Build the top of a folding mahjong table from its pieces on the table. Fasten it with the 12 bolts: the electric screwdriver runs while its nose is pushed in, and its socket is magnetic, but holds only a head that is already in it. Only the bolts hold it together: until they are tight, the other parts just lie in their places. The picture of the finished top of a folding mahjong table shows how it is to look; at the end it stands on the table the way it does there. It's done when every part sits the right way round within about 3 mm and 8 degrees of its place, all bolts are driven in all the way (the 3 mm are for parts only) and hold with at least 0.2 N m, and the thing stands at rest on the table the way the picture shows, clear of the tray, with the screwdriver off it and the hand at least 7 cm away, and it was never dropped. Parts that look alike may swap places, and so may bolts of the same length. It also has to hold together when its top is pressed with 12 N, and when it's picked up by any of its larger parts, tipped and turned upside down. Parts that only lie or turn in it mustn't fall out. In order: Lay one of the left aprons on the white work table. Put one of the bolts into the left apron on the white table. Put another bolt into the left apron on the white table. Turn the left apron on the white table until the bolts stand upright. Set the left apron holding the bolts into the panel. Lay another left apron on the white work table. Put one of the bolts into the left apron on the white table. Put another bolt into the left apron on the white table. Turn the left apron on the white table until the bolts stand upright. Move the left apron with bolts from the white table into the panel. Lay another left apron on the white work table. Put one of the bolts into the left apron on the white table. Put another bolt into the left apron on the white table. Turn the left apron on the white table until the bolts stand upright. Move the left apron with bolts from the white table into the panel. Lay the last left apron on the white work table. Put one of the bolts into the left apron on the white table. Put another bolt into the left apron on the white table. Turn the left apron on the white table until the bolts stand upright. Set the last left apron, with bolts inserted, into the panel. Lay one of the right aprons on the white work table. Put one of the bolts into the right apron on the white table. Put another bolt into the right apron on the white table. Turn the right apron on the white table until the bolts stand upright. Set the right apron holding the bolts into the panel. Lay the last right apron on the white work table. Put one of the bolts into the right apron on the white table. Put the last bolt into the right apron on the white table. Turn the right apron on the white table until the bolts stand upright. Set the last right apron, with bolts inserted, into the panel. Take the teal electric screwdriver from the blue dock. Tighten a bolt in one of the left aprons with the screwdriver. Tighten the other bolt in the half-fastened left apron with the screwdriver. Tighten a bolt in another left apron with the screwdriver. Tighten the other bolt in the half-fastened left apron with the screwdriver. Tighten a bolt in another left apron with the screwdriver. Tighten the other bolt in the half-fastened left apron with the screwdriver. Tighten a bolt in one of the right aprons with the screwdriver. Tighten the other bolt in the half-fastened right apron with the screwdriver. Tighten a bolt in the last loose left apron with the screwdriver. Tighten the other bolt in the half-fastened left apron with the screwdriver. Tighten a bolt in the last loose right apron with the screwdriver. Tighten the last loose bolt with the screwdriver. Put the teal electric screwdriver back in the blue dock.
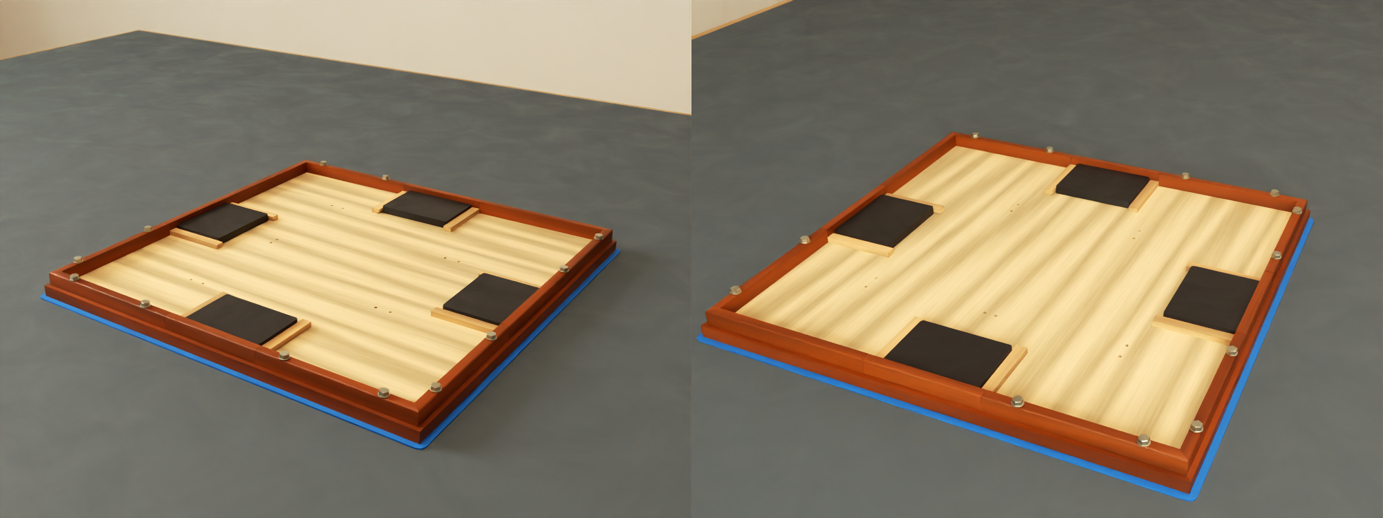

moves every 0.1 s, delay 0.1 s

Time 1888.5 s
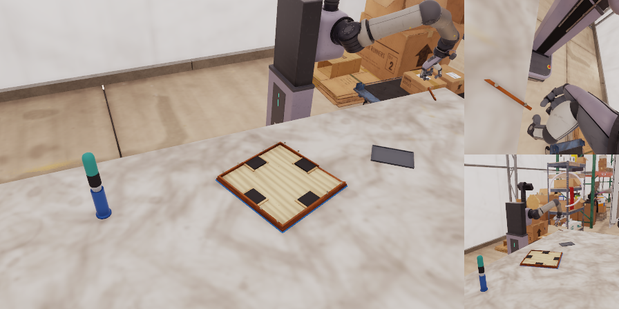C537 R729710676535592485416538538010t514523590i514556591m505536562r492534555e683622639

R499498491503540505500
R500497491504539504500
R500498490504539504500
R499498490505539503500
